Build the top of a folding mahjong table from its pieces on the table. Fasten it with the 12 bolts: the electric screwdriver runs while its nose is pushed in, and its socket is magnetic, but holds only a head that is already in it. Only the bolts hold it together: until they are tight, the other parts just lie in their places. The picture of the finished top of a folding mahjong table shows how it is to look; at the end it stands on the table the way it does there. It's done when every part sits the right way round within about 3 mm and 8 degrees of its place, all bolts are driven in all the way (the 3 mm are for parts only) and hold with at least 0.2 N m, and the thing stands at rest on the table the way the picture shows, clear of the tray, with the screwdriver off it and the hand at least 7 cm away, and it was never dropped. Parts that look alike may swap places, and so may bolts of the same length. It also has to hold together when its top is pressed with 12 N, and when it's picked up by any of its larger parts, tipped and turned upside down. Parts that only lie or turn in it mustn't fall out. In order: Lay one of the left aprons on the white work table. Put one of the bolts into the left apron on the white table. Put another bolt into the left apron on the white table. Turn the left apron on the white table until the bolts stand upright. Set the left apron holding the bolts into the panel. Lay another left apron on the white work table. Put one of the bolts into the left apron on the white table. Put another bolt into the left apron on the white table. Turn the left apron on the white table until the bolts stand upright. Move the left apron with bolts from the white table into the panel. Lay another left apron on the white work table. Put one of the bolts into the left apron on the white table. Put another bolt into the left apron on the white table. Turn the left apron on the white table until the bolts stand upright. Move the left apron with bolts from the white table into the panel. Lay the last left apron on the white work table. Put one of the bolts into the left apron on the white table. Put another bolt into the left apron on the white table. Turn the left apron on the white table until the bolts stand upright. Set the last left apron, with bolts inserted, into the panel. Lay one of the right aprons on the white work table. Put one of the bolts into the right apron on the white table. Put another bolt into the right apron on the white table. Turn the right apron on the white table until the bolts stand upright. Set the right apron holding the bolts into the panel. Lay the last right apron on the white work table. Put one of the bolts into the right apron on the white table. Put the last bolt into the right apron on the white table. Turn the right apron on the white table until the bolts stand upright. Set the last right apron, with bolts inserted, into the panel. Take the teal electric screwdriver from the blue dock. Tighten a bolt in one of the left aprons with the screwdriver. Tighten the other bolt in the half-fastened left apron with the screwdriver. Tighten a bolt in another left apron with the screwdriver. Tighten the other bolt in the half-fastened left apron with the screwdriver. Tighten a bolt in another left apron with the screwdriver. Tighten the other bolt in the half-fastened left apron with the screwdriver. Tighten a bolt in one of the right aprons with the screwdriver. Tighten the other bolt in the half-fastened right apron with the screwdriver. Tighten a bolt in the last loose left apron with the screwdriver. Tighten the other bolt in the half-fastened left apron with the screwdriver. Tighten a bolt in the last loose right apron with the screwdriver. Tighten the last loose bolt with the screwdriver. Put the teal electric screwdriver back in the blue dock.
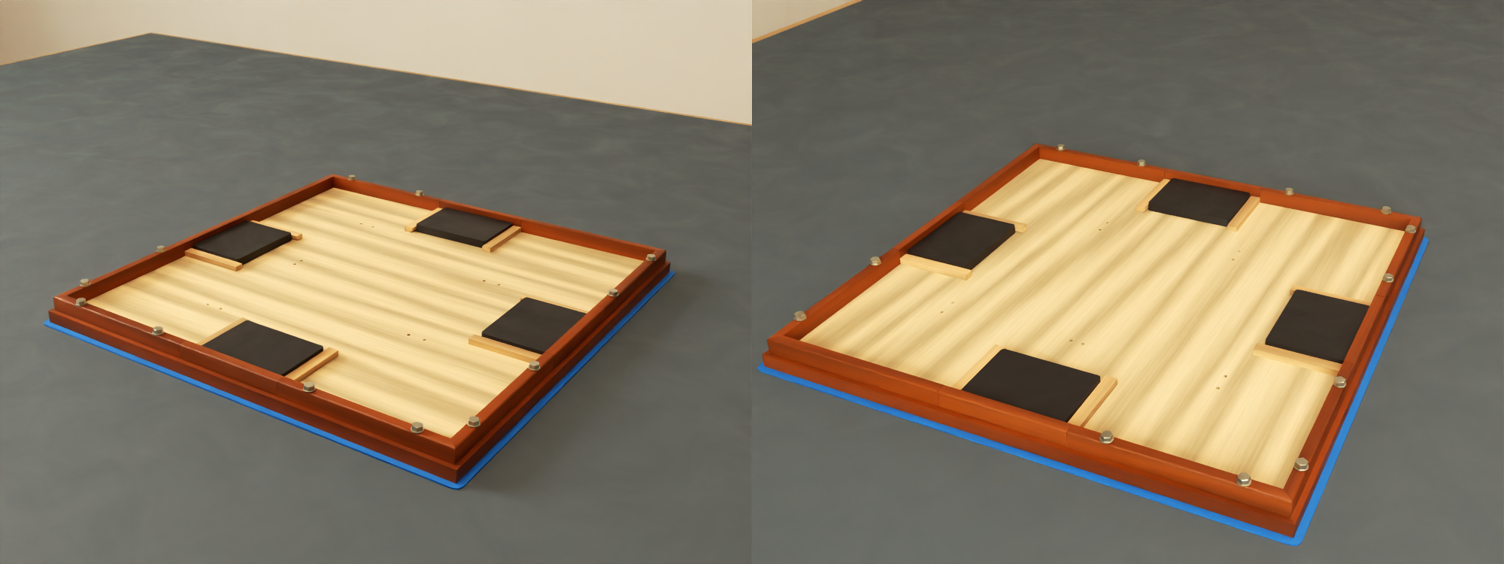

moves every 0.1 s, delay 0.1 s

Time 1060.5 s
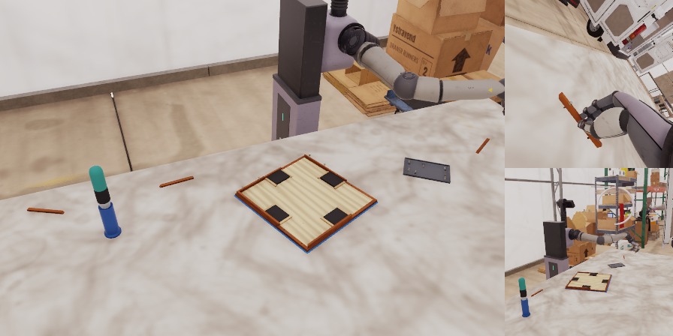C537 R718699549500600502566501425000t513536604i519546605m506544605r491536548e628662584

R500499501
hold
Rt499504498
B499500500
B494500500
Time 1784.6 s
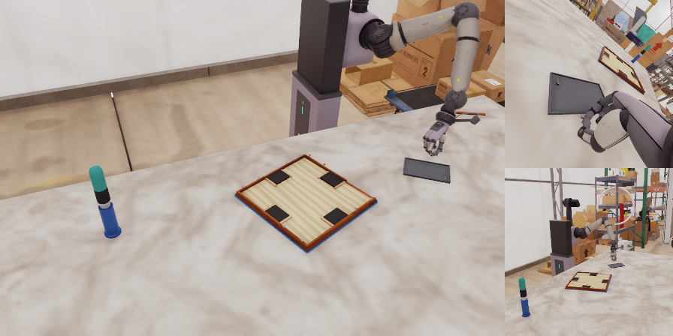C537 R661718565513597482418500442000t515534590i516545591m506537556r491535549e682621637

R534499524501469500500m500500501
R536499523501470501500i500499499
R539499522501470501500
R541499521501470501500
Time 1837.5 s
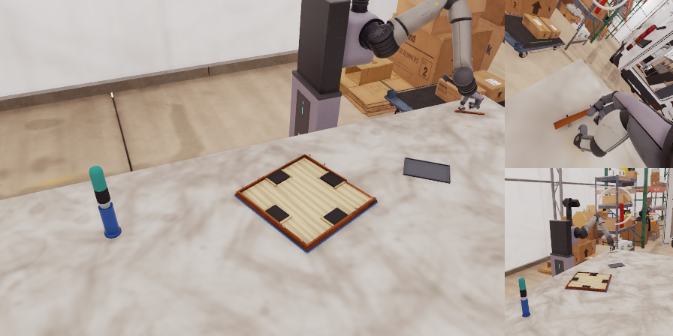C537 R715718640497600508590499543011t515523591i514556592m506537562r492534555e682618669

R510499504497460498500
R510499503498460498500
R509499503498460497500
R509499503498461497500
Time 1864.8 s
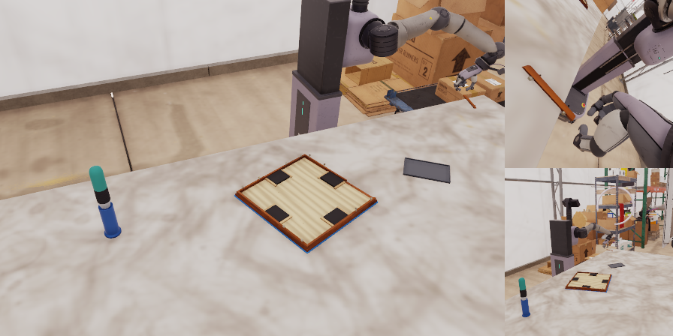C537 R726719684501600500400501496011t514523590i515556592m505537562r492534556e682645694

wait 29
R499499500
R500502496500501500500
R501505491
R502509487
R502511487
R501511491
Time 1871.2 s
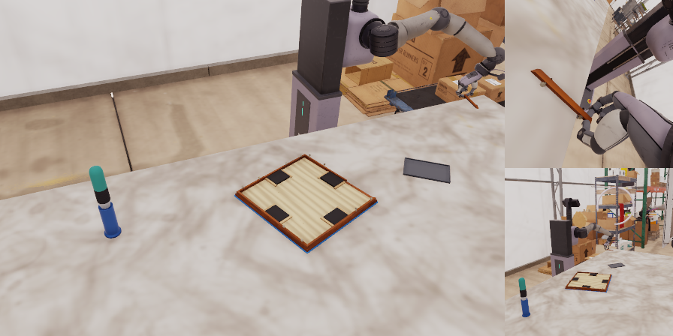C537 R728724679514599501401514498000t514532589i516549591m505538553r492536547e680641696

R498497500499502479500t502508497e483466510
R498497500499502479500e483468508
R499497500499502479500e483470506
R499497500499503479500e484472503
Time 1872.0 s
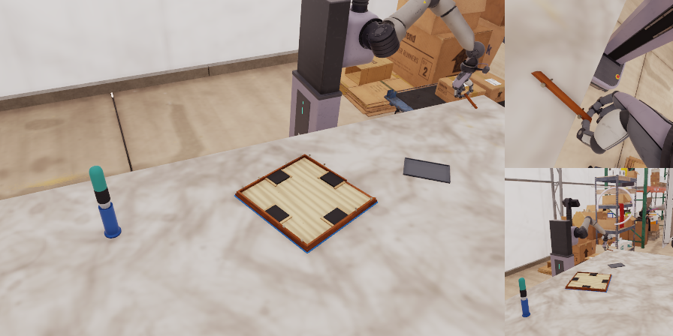C537 R729722679561579497421561504000t515532590i516549591m505538553r492536547e670620698

R498499500498502479500e499475477
R498499499498503479500
R498499500498503478500
R498499499497503479500
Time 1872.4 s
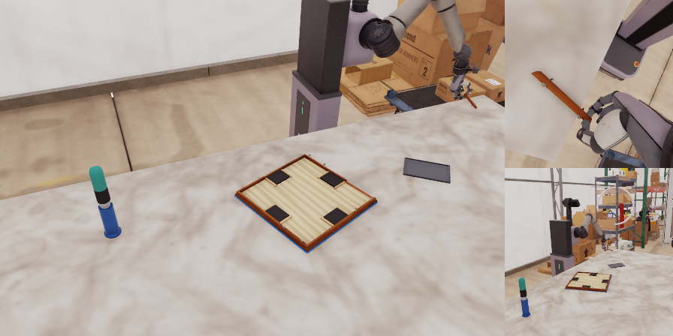C537 R729722678577564495436577505000t515532590i516549591m505538553r492536547e670614691

R499499499497502479500
R500498500497502478500t502508496
R501498501497502477500
R501498501498503477500
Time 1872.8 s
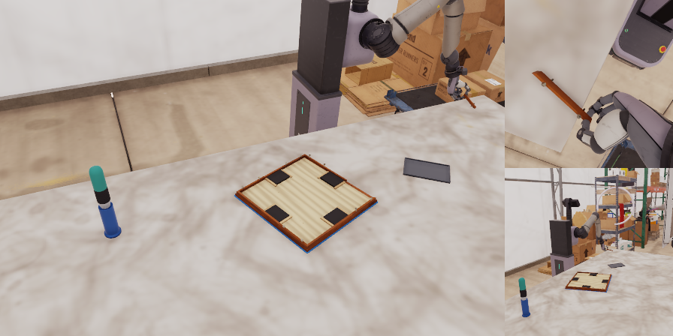C537 R729721678590543491457590504000t515532590i516549591m505538553r492536547e679612669

R500498501498503478500t501508496
R500499501498502480500
R500499501498502483500
R500499501499501486500
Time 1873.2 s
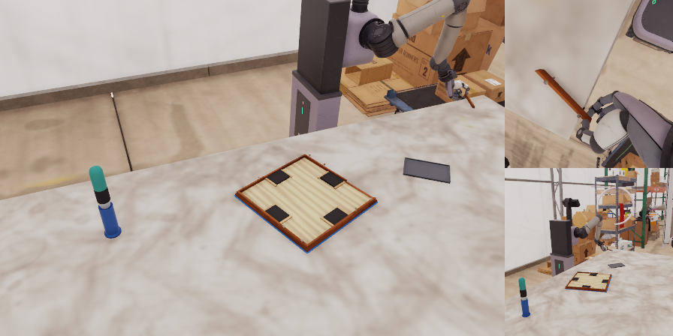C537 R730720678598515486485599502000t516532590i516549591m505538553r492536547e685620665

R500499500499501490500
hold
R499500500499500497500
hold
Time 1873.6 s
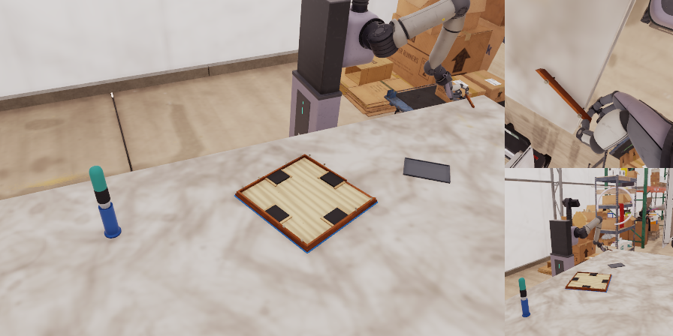C537 R730720677599505485495600501000t516532590i516549591m505538553r492536547e686623666

hold
hold
hold
hold
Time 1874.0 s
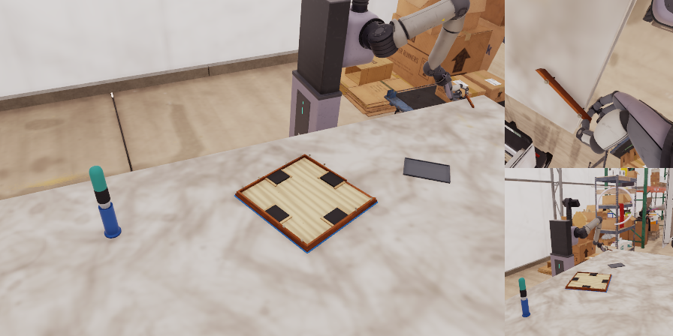C537 R730720677599504485497600501000t516532590i516549591m505538553r492536547e686623667

hold
hold
hold
hold
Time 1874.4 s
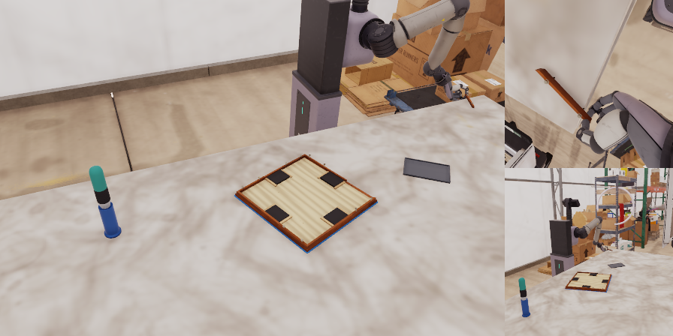C537 R730720677599504485497600501000t516532590i516549591m505538553r492536547e686623667

hold
hold
hold
hold
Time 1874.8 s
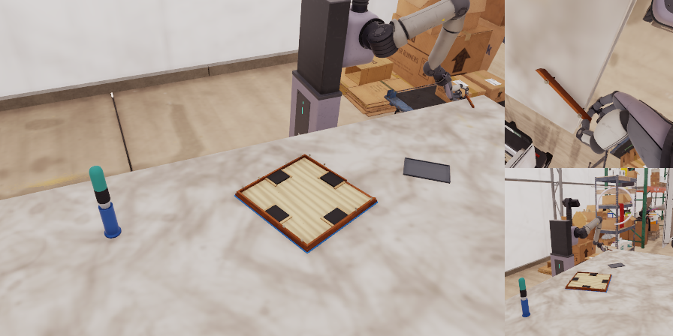C537 R730720677599504485497600501000t516532590i516549591m505538553r492536547e686623667

hold
hold
hold
hold
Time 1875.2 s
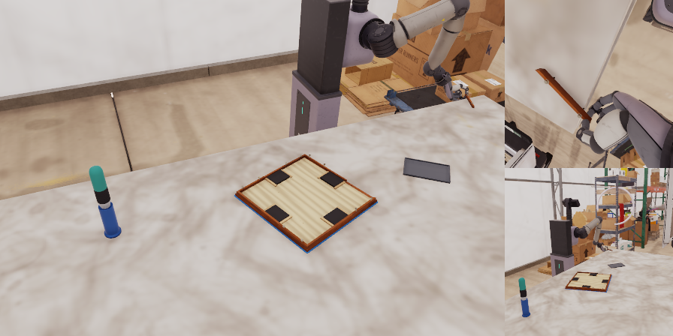C537 R730720677599504485497600501000t516532590i516549591m505538553r492536547e686623667

hold
hold
hold
hold
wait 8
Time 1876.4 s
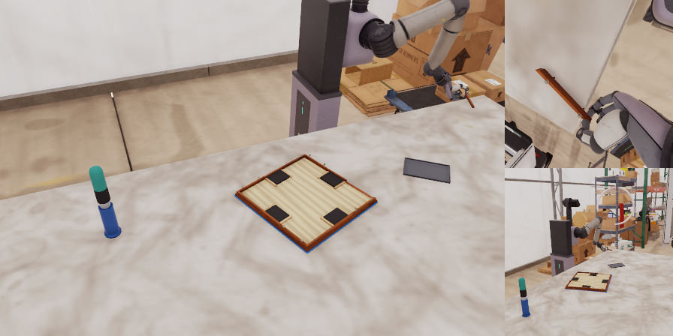C537 R730720677599504485497600501000t516532590i516549591m505538553r492536547e686623667

hold
hold
hold
hold
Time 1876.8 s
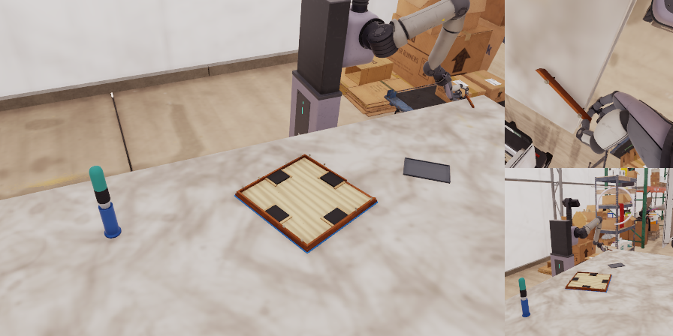C537 R730720677599504485497600501000t516532590i516549591m505538553r492536547e686623667

hold
R499499500501500500500
R499500500
R500501499502500499500
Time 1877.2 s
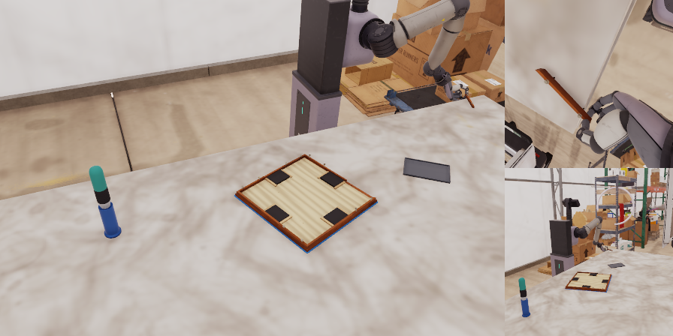C537 R730720677599504485496600501000t516532590i516549591m505538553r492536547e686623667

R500502499
R500502499
R499502500
hold
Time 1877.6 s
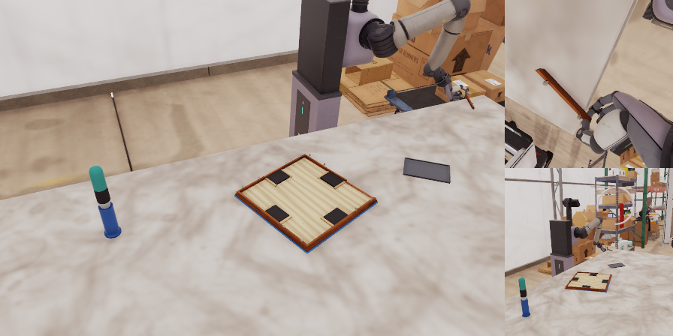C537 R730721677599503485497600503000t516532590i516549591m505538553r492536547e686624666

R499501501
hold
hold
hold
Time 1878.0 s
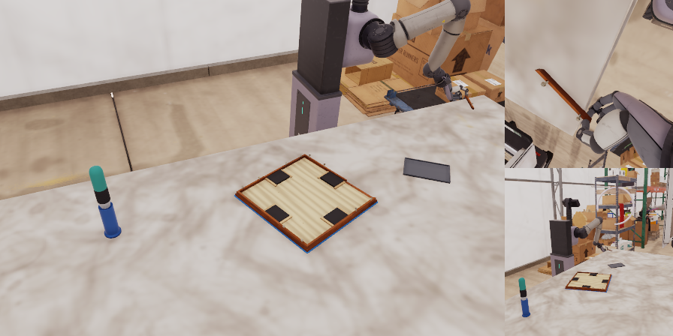C537 R730721677599503485497600503000t516532590i516549591m505538553r492536547e687625666

R499500500
hold
hold
hold
hold
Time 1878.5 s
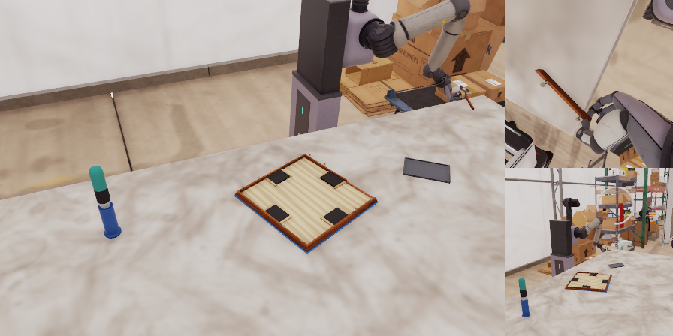C537 R730721677599503485497600503000t516532590i516549591m505538553r492536547e687625666

hold
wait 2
R500499501
hold
hold
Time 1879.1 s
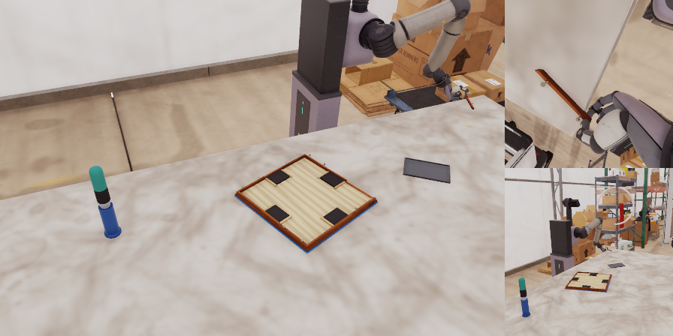C537 R730721677599503485497600503000t516532590i516549591m505538553r492536547e687625666

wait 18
Rt501506497i501493497r500501499
Rt500505498i500495498
Rt501503498i500496498
Rt500503499i500497498
